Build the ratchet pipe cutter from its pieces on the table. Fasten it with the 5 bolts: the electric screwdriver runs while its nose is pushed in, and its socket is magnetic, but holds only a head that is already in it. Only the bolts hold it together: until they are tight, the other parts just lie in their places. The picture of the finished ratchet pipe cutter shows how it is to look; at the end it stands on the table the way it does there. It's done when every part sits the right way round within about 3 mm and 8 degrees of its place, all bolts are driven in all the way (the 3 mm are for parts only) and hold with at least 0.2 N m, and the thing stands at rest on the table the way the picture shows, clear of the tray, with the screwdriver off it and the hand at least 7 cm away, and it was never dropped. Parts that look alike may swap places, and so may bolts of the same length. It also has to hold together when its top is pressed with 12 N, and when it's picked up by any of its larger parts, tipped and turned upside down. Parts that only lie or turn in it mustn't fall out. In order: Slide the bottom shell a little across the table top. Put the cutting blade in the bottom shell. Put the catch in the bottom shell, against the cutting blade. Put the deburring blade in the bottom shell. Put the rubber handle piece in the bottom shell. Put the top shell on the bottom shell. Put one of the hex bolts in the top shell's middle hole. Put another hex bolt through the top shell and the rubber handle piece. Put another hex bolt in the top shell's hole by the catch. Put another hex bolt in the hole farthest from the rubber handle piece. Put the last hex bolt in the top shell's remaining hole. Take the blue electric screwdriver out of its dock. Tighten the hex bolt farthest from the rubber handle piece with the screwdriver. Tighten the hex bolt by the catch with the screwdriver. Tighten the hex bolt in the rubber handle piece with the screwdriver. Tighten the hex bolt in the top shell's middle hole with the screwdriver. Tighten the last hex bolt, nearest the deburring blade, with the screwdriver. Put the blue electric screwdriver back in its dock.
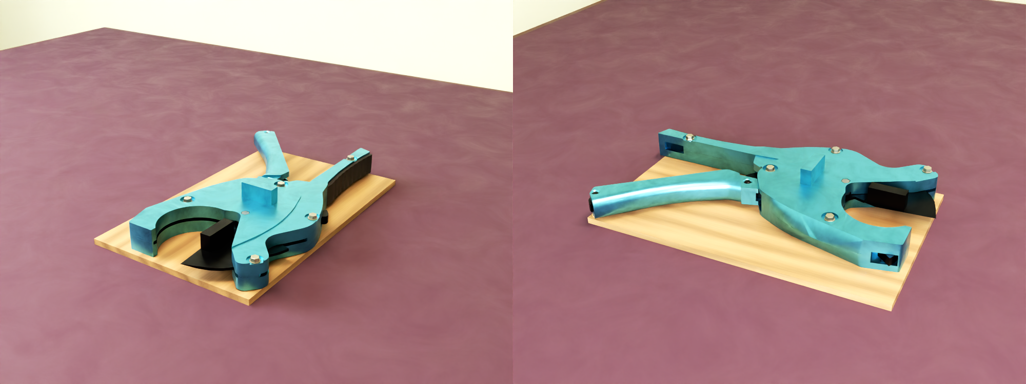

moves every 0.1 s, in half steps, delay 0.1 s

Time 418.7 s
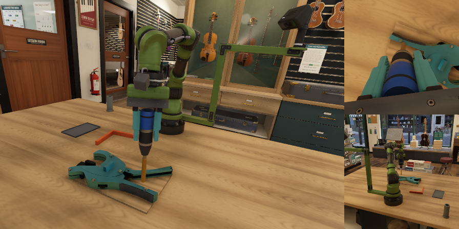C518 R487548351502599487401500486037e514480431

R430490553
R430496553500500498500
R437498546
R456498533
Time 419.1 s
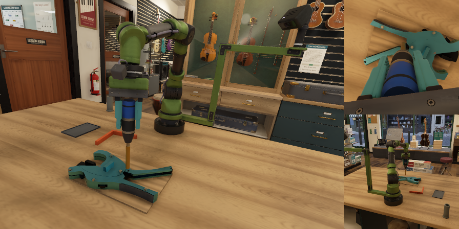C518 R474547361503599487401501486037e510476436

R474498520
R488500508
hold
hold
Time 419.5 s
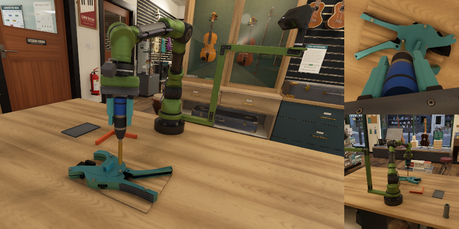C518 R469547364502599487401501486037e507475438

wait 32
R500500500
R500504498
R503512496
R503516496
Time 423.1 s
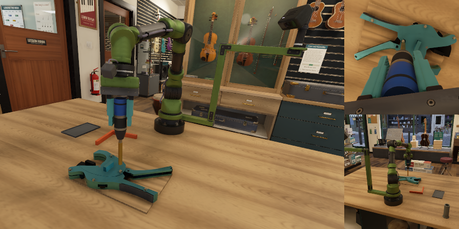C518 R469548364503599487401501486037e507475437

R501516496
R501514496
R500510498
R500506500
